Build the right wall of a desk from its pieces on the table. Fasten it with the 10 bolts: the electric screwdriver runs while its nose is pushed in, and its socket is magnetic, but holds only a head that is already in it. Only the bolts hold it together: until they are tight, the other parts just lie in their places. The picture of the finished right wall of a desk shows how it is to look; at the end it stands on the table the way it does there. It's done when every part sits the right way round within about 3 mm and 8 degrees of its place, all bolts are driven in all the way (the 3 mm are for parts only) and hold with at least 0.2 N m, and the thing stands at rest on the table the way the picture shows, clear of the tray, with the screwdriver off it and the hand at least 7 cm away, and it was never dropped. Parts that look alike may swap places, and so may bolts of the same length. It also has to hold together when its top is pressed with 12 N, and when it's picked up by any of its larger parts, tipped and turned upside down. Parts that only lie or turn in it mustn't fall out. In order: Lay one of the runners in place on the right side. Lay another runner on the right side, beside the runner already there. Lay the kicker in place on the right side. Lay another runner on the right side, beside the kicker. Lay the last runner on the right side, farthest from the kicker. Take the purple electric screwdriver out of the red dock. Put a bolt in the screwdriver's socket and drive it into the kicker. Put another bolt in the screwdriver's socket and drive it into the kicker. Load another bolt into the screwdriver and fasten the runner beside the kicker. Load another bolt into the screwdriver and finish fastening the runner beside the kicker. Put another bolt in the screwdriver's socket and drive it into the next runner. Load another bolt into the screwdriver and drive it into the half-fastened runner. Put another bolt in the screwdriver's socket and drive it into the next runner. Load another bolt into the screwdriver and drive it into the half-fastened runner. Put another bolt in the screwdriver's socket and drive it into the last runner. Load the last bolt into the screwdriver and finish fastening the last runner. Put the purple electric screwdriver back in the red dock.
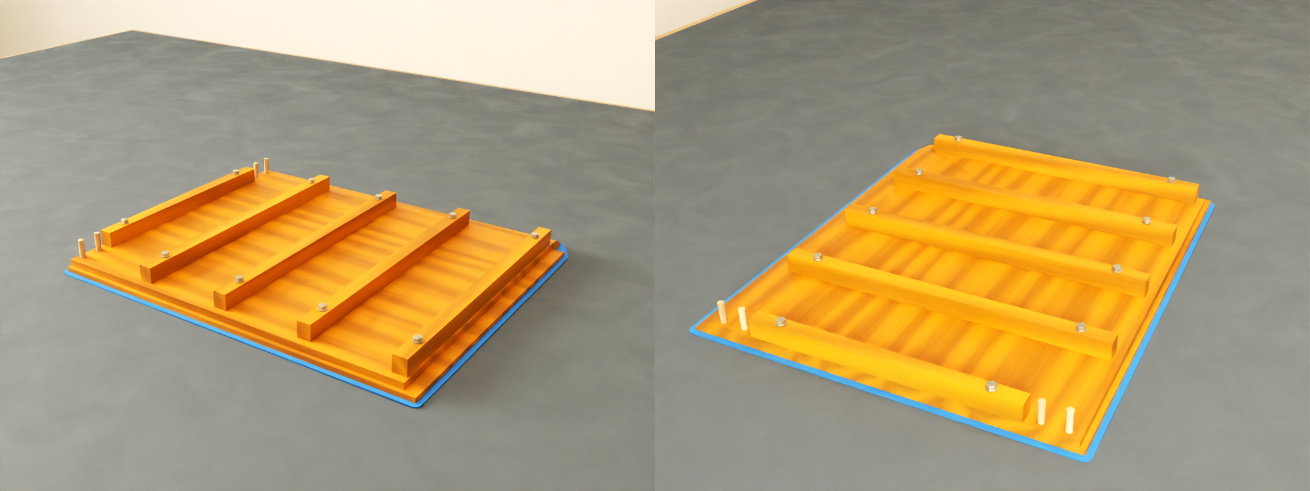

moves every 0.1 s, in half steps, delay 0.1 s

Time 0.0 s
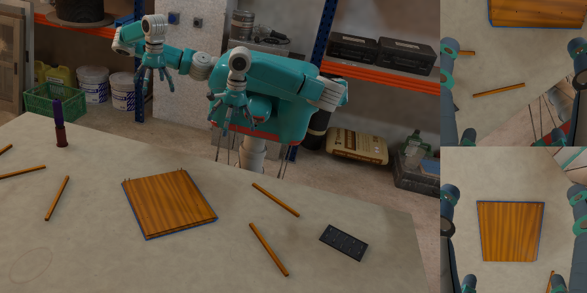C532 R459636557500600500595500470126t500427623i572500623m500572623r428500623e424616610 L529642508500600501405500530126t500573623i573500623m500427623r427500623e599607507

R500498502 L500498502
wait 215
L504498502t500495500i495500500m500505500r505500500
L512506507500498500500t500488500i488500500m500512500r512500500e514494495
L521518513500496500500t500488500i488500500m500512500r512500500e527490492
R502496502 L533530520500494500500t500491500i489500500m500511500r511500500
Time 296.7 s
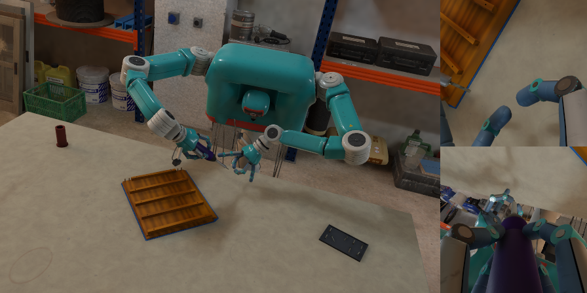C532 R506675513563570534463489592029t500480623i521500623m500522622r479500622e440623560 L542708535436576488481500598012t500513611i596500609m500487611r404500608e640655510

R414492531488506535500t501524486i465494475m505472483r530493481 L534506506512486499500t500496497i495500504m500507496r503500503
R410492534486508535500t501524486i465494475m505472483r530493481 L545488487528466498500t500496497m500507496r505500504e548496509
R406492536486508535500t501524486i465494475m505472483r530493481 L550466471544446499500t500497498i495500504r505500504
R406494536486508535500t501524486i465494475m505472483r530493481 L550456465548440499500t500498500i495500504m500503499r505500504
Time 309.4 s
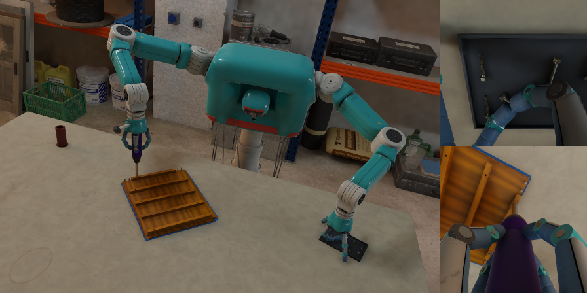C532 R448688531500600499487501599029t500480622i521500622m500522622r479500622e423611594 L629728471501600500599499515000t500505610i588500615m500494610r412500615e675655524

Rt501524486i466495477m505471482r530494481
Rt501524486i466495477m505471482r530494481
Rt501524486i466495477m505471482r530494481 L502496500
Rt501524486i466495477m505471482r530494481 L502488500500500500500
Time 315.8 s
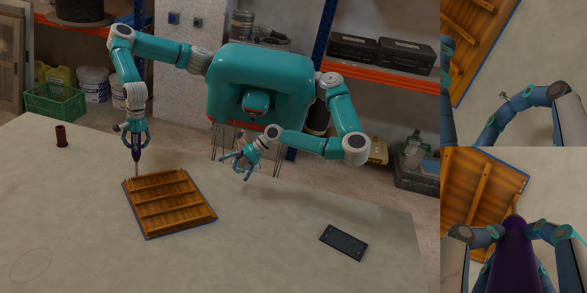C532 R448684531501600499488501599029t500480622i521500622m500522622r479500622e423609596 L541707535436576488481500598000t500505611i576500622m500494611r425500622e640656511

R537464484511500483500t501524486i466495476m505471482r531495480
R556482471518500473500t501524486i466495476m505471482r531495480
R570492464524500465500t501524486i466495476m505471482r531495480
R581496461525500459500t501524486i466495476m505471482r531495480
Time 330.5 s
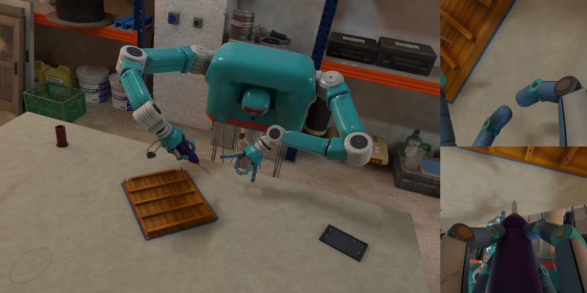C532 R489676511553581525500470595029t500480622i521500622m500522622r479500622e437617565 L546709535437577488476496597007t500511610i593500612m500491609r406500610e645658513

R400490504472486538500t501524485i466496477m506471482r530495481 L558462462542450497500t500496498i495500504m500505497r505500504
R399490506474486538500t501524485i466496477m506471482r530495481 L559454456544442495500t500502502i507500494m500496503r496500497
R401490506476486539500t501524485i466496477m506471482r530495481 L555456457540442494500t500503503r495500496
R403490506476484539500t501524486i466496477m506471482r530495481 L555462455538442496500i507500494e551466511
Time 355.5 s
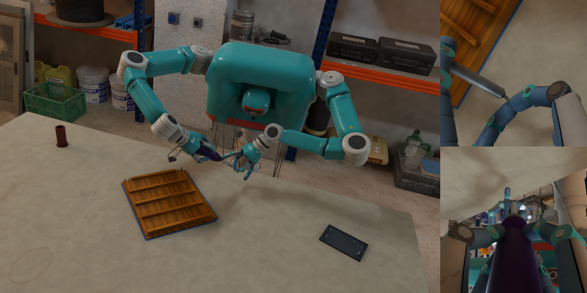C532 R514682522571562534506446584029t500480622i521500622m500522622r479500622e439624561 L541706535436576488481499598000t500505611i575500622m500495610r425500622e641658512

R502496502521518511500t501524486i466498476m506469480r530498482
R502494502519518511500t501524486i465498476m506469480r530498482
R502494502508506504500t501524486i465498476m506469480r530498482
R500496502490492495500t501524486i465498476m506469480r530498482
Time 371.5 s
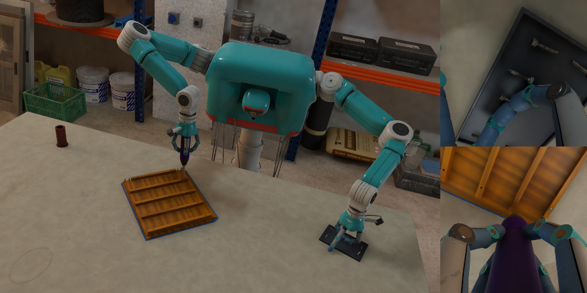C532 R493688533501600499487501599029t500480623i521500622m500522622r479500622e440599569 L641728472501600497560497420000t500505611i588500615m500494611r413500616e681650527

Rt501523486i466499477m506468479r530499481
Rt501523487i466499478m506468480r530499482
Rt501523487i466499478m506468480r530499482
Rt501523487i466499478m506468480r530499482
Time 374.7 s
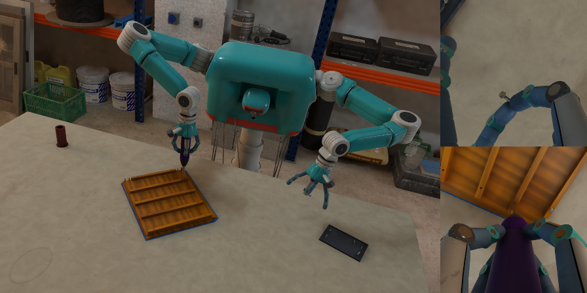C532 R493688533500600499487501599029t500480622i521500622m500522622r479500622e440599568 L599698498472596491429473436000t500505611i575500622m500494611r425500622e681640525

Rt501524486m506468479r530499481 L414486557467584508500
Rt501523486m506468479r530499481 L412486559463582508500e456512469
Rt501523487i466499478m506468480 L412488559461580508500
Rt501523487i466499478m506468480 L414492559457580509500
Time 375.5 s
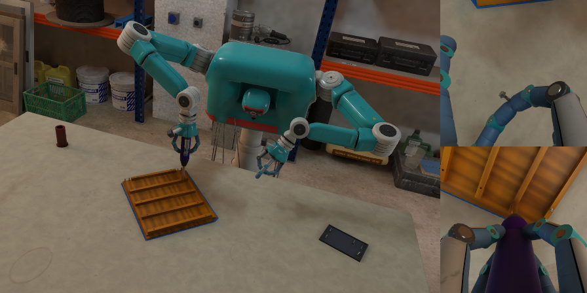C532 R493689533500600499486501599029t500480623i521500622m500522622r479500622e440600568 L562696522448585488428465559000t500505611i575500622m500494611r425500622e658649513

Rt501523487i466499478m506468480 L442520538464554506500
R498504502t501523486m506468479r530499481 L442532536462552506500
R498504504t501524486m506468479r530499481 L438540538460554506500
Rt501524486m506468479r530499481 L448536533464546504500
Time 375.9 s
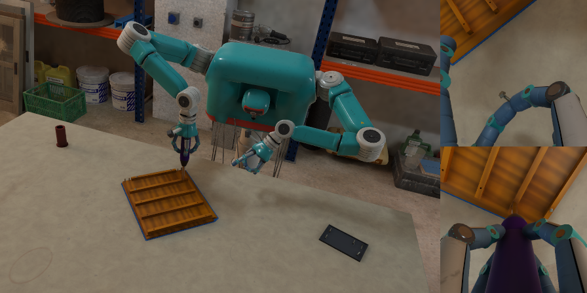C532 R493689533500600499487501599029t500480622i521500622m500522622r479500622e440600568 L548702530440579488462485591000t500505611i575500622m500494611r425500622e645654511

Rt501523487m506468480 L464522524474530504500
R500504502t501523487m506468480 L483510515486514503500t500496497
Rt501523486m506468479r530499481
Rt501524486m506468480r530499481
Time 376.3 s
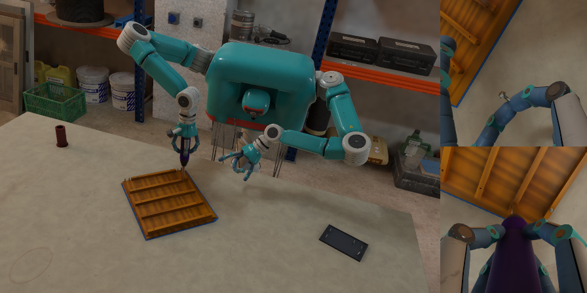C532 R493689533501600499487501599029t500480623i521500622m500522622r479500622e440600568 L541707535436576487481500598000t500505611i575500622m500494611r425500622e640657512

Rt501524486m506468480r530499481 L500496500502500500500
Rt501523487m506468480
Rt501523486m506468479r530499481
Rt501523486m506468479r530499481
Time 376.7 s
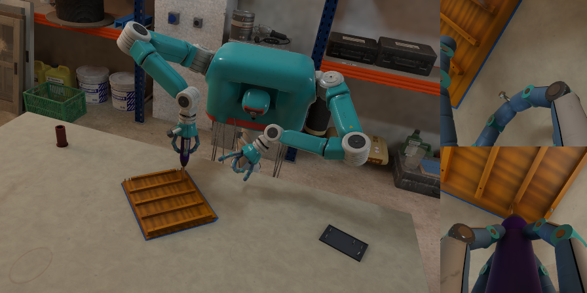C532 R493689533501600499487501599029t500480623i521500622m500522622r479500622e440600568 L541707535436576488481500598000t500505611i575500622m500494611r425500622e640657512

Rt501524486m506468480r530499481
Rt501524486m506468480
Rt501523486m506468479
Rt501523486m506468479
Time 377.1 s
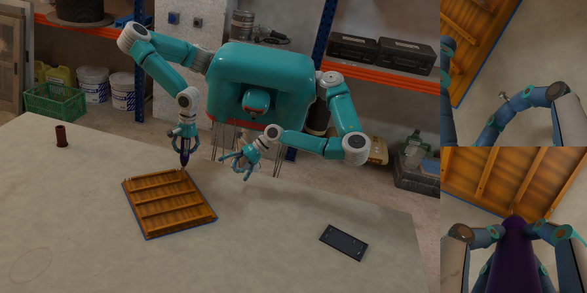C532 R493689533501600499487501599029t500480622i521500622m500522622r479500622e440600568 L541707535436576488481500598000t500505611i575500622m500494611r425500622e640657512

Rt501524486m506468480
Rt501524486m506468480
Rt501523486m506468479
Rt501523486m506468479
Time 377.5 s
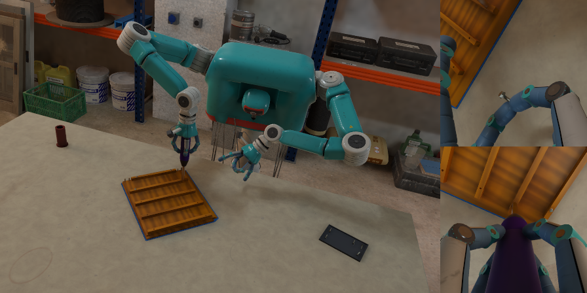C532 R493689533501600499487501599029t500480622i521500622m500522622r479500622e440600568 L541707535436576488481500598000t500504611i575500622m500494611r425500622e640657512

Rt501524486m506468479
Rt501524486m506468480
Rt501523486m506468479
Rt501523486m506468479
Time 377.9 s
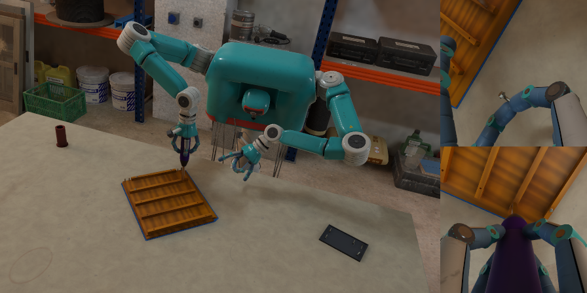C532 R493689533501600499487501599029t500480622i521500622m500522622r479500622e440600568 L541707535436576488481500598000t500504611i575500622m500494611r425500622e640657512

R500498502t501524486m506468479
R500488502t501524486m506468479
R500472502t501524486m506468479
R500458500500500498500t501524486i465500476m506468479
R502452492505500490500t501524486m506468479 L500496502t500498498r499500500
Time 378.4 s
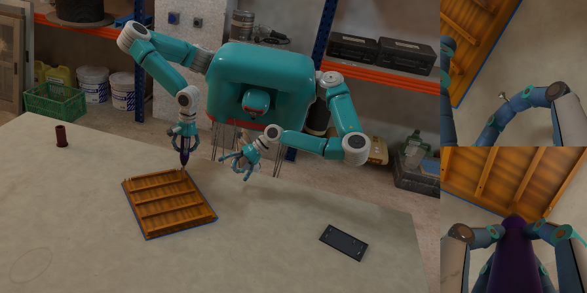C532 R493685532501600499487501599029t500480622i521500622m500522622r479500622e439598570 L541707535436576488481500598000t500504611i575500622m500494611r425500622e640657511

R505462484511500483500t501524486m506468479 Lt500498499i503500499m500506495r497500498
R510480471518500473500t501524486m506468479 Li505500498r495500497
R514492461522500465500t501524486m506468479 Li506500497r495500497
R515496459524500461500t501524486m506468479 Lr495500498
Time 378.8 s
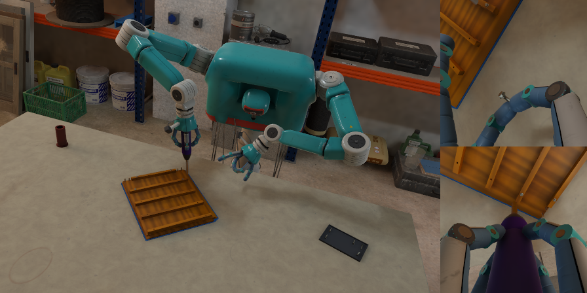C532 R495680528516598510487493599029t500480622i521500622m500522622r479500622e438602570 L541707535436576488481500598000t500504611i579500620m500495611r422500620e640657511

R513496459525500459500t501524486m506468479 Li503500498
R513498459525502459500t501524486m506468479 Li502500499r498500499
R513500459525502459500t501524486m506468479
R514500461524500461500t501524486m506468479
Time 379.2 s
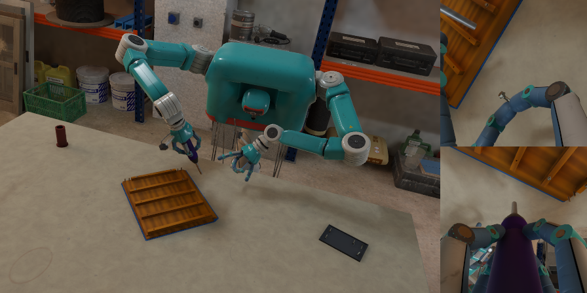C532 R498680519544585527483478596029t500480622i521500622m500522622r479500622e439614563 L541707535436576488481500598000t500504611i582500618m500494611r417500618e640657512

R514500461524500461500t501524486m506468479
R516498463524500461500t501524486m506468479
R516500467524500463500t501523486m506468479
R515502479520500469500t501524486i466500477m506468479
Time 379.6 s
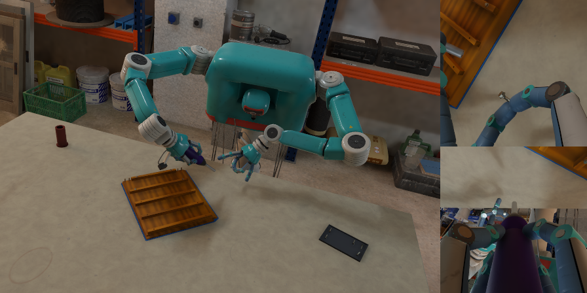C532 R502680511566562542474466591029t500480622i521500622m500522622r479500622e447629554 L541707535436576488481500598000t500504611i583500618m500494611r417500618e640657512

R516506495513500477500t501524486m506468479
R517508513509500487500t501524486m506468479
R516510527t501524486i465500476m506468479
R510508527t501524486m506468479
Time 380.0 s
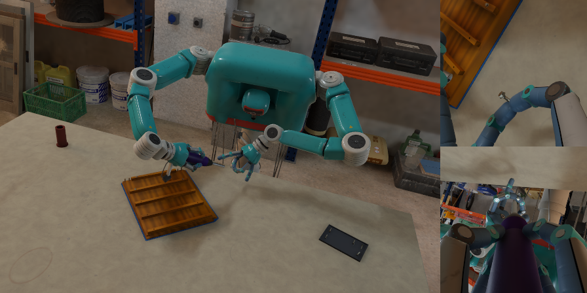C532 R506682511574547548469462587029t500480622i521500622m500522622r479500622e449635553 L541707535436576488481500598000t500504611i583500618m500494611r417500618e640657512

R507504520t501523486i466500477m506468479
Rt501523486m506468479
Rt501524486m506468479
Rt501524486m506468479
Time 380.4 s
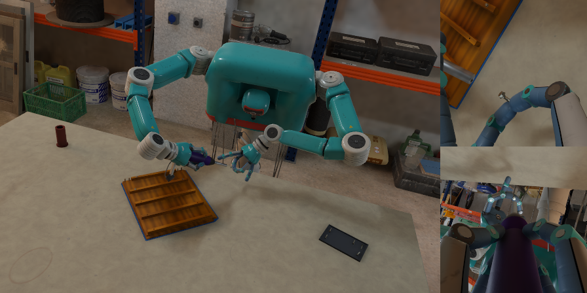C532 R507684514574547547469462587029t500479622i521500622m500522622r479500622e447635554 L541707535436576488481500598000t500504611i583500618m500494611r417500618e640657511

Rt501524486m506468479 Lt500499499m500507494
Rt501524486m506468479
Rt501524486m506468479
Rt501524486m506468479
Rt501524486m506468479
Rt501524486m506468479
Rt501524486m506468479
Rt501524486i465500476m506468479
Rt501524486m506468479 Lt500498500
Rt501524486m506468479
Rt501524486i466500477m506468479
Rt501524486m506468479
Rt501524486m506468479
Rt501524486i465500476m506468479
Rt501524486m506468479
Rt501524486m506468479
Rt501524486i466500477m506468479
Rt501524486m506468479
Rt501524486m506468479
R500496504500502500500t501524486i465500476m506468479
R504494506500504502500t501524486m506468479e494488504
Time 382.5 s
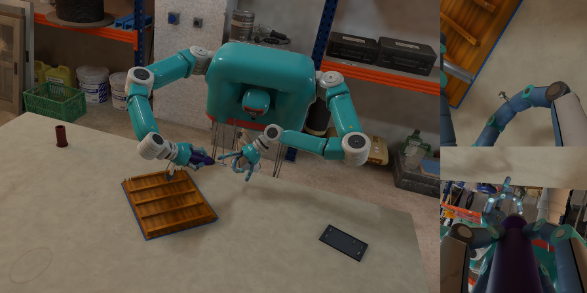C532 R507684514574548547469462587029t500479622i521500622m500522622r479500622e447635554 L541707535436576488481500598000t500505611i583500618m500495611r417500618e640657511

R507492510500506506500t501524486m506468479
R513488517497508510500t501524486i466500477m506468479
R515486521497510514500t501524486m506468479
R517484523497512516500t501524486m506468479
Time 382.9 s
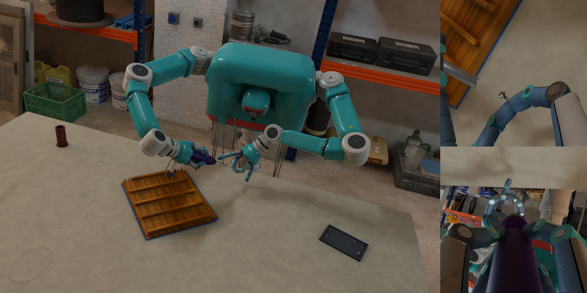C532 R509683516574552543476461589029t500479622i521500622m500522622r479500622e443630557 L541707535436576488481500598000t500505611i583500618m500495611r417500618e640657511

R517486523497512516500t501524486i465500476m506468479 Lt500499500
R515490519497508510500t501524486m506468479
R509494513498504506500t501524486m506468479
R505496508t501524486m506468479 L502496502
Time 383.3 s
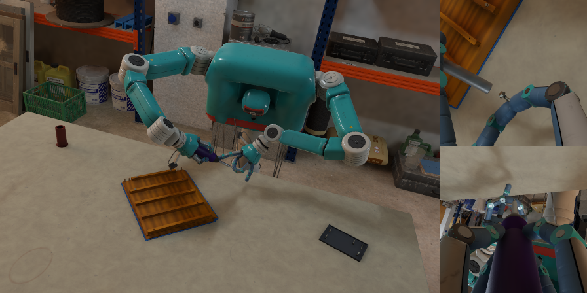C532 R512682520571560536486461591029t500479622i521500622m500522622r479500622e440624560 L541707535436576488481500598000t500505611i583500618m500495611r417500618e640657511

R504496504t501524486m506468479
Rt501524486m506468479
R502496502t501524486m506468479
Rt501524486m506468479
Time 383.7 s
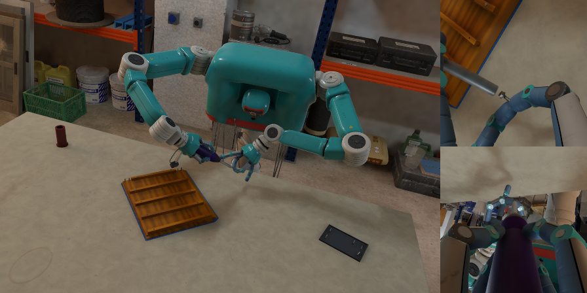C532 R513682520571561536487461591029t500479622i521500622m500522622r479500622e440624560 L541707535436576488481500598000t500505611i583500618m500495611r417500618e640657511

Rt501524486m506468479
Rt501524486m506468479
Rt501524486m506468479
Rt501524486m506468479
R500494502500502500500t501524486m506468479
Rt501524486m506468479 L500496502
R500494502500500500500t501524486m506468479
Rt501524486m506468479
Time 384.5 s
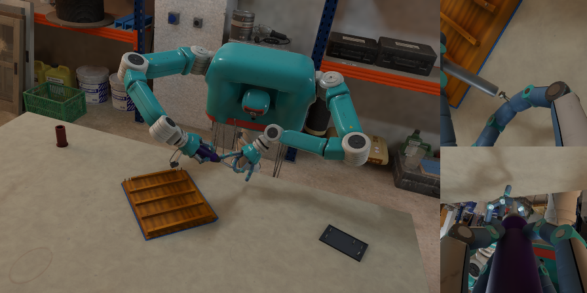C532 R513682521571561536487461591029t500479622i521500622m500522622r479500622e440624560 L541707535436576488481500598000t500505611i583500618m500495611r417500618e640657511

Rt501524486m506468479
Rt501524486m506468479
Rt501524486m506468479
Rt501524486m506468479
Rt501524486m506468479
R500494504t501524486m506468479
R502496504t501524486m506468479
R504496504t501524486m506468479
R504498504t501524486m507468479
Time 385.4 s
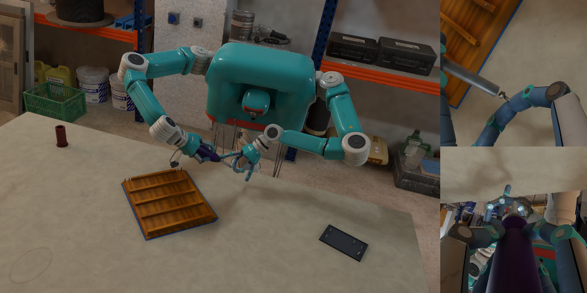C532 R513682521571561536487461591029t500479622i521500622m500522622r479500622e440624560 L541707535436576488481500598000t500505611i583500618m500495611r417500618e640657511

Rt501524486m507468479
R502498502t501524486m507468479
R504496502t501524486m507468479
R502496504496496498500t501524486m507468479
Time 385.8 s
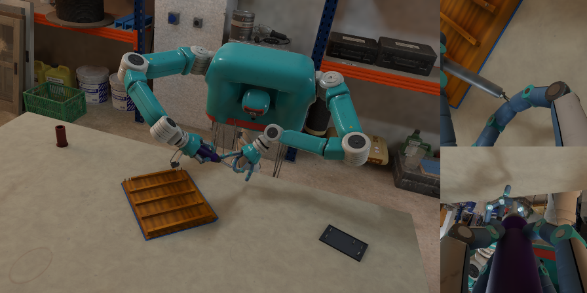C532 R514683521571561536487461591029t500479622i521500622m500522622r479500622e440625560 L541707535436576488481500598000t500505611i583500618m500495611r417500618e640657511

R500494504486488493500t501524486m507468479
Rt501524486m507468479
R502494502508508504500t501524486m507468479
R502494502521518511500t501524486m507468479
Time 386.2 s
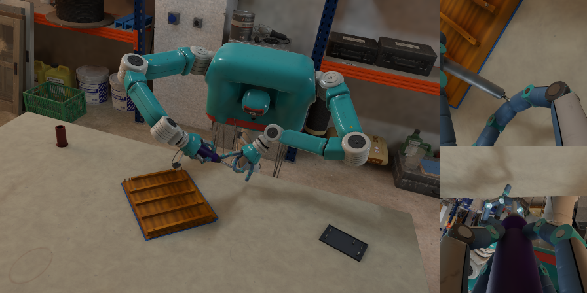C532 R514683521571561536482466592029t500479622i521500622m500522622r479500622e440625560 L541707535436576488481500598000t500505611i583500618m500495611r417500618e640657511

R502496502521518511500t501523486m507468479
Rt501523486m507468479
R500496502494494496500t501524486m507468479
R500494502487488491500t501524486m507468479
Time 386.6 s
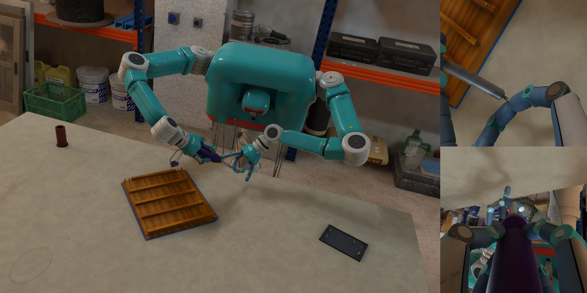C532 R514683521571561536493456589029t500479622i521500622m500522622r479500622e440624560 L541707535436576488481500598000t500505611i583500618m500495611r417500618e640657511

R500494502490492495500t501524486m507468479
Rt501523486m507468479
Rt501523486m507468479
Rt501524486m507468479
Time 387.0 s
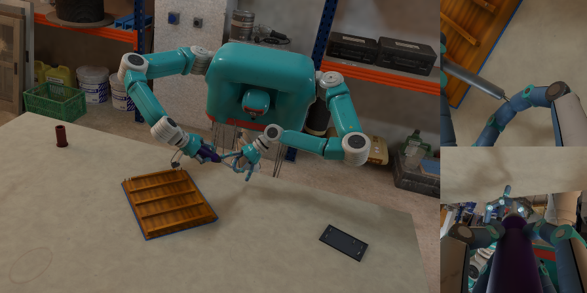C532 R514683521571561536487461591029t500479622i521500622m500522622r479500622e440625560 L541707535436576488481500598000t500505611i583500618m500495611r417500618e640657511

Rt501524486m507468479
Rt501524486m507468479
Rt501523486m507468479
Rt501523486m507468479
Rt501524486m507468479
Rt501524486m507468479
Rt501523486m507468479
Rt501523486m507468479
Rt501523486m507468479
Rt501524486m507468479
Rt501524486m507468479
Rt501523486m507468479
Rt501523486m507468479
Rt501523486m507468479
Rt501523486m507468479
Rt501523486m507468479
Rt501523486m507468479
Rt501523486m507468479
Rt501523486m507468479
Rt501523486m507468479
Rt501523486m507468479
Rt501523486m507468479
Rt501523486m507468479
Rt501523486m507468479
Rt501523486m507468479
Rt501523486m507468479
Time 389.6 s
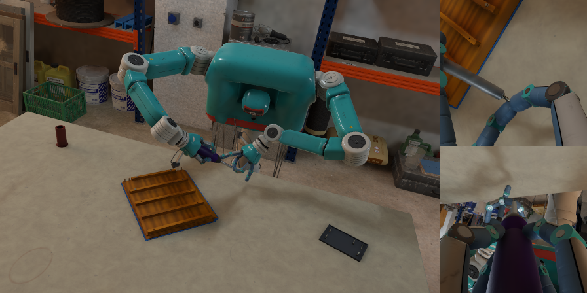C532 R514683521571561536487461591029t500479622i521500622m500522622r479500622e440625560 L541707535436576488481500598000t500505611i583500618m500495611r417500618e640657511

Rt501523486m507468479
Rt501523486m507468479
Rt501523486m507468479
Rt501523486m507468479
Rt501523486m507468479
Rt501523486m507468479
Rt501523486m507468479
Rt501523486m507468479
Rt501523486m507468479 L500498502t500499500m500503497
Rt501523486m507468479 Lt500501500m500499500
Rt501523487m507468480 Lt500502500m500498500
Rt501523486m507468479 Lt500503500m500497500
Rt501523487m507468480 Lt500504500m500496500
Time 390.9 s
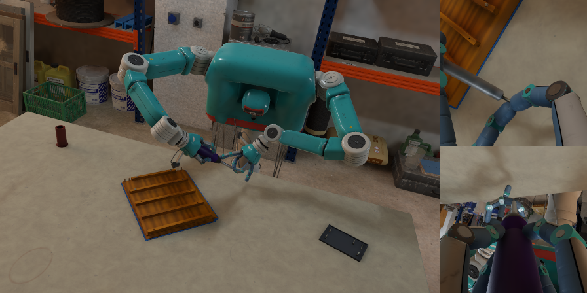C532 R514683521571561536488461591029t500479622i521500622m500522622r479500622e440625560 L541707535436576488481500598000t500506611i583500618m500493611r417500618e640657511

Rt501523486m507468479 Lt500507500i504500497m500494500r496500497
Rt501523486m507468479 Lt500505500i509500494r491500494
Rt501523486m507468479 Li509500494m500497500r491500494
Rt501523486m507468479 Li507500495r492500494
